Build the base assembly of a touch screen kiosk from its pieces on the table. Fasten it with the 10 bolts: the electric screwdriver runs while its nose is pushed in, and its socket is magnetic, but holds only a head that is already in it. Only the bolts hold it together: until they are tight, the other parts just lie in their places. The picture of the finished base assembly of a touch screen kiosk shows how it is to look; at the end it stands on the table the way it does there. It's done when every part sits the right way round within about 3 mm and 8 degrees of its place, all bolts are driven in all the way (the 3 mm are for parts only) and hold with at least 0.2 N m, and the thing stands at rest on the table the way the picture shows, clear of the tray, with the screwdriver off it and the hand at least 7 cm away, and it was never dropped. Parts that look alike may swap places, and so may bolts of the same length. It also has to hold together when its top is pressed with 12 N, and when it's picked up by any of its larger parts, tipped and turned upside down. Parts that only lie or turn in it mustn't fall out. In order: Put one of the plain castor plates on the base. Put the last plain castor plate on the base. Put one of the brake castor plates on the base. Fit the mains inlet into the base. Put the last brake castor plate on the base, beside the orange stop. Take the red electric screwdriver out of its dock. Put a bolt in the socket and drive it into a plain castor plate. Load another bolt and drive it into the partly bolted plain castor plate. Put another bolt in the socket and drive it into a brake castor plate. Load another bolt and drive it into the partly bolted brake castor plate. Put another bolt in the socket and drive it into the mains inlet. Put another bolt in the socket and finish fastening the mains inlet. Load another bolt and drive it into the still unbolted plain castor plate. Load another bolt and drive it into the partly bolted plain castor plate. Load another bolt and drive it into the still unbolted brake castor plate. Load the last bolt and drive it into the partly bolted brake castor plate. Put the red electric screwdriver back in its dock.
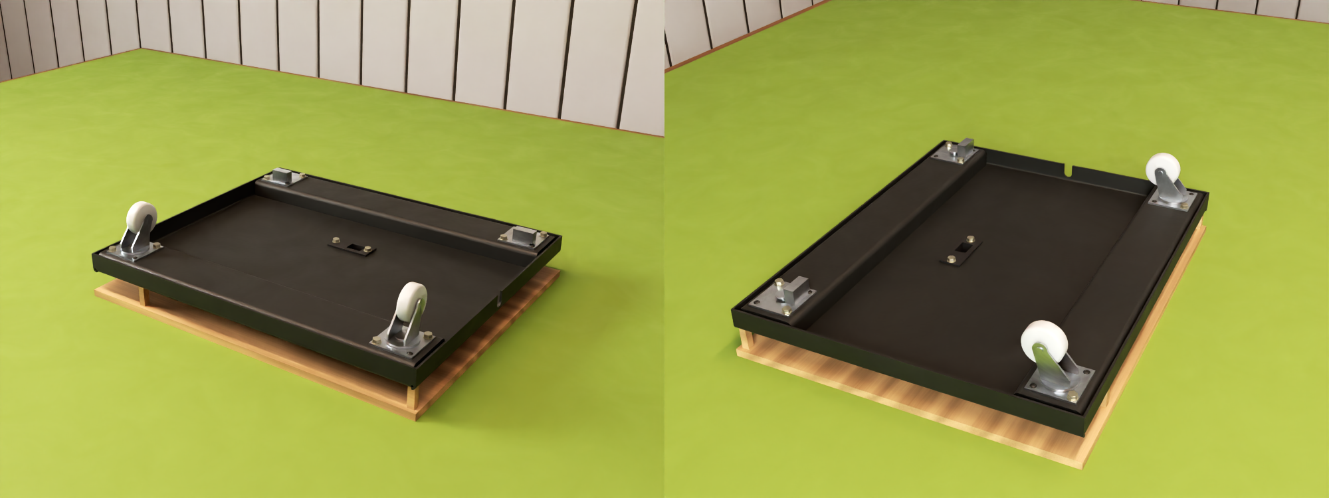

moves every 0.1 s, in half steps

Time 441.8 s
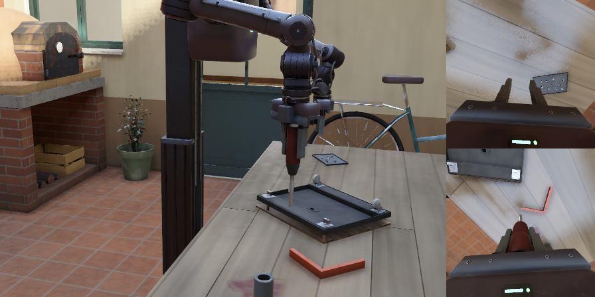C515 R544585552500600500567500426035e476495572 L593614737500600500501500600038e570526805

hold
hold
hold
hold
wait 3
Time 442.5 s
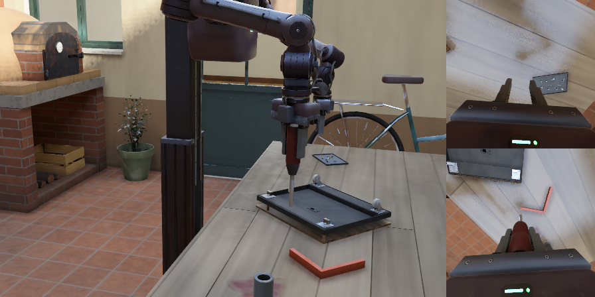C515 R544585552500600500567500426035e476495572 L593614737500600500501500600038e570526805

hold
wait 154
L500500504500504500472
L499498508500514500500
L501494512500528500500
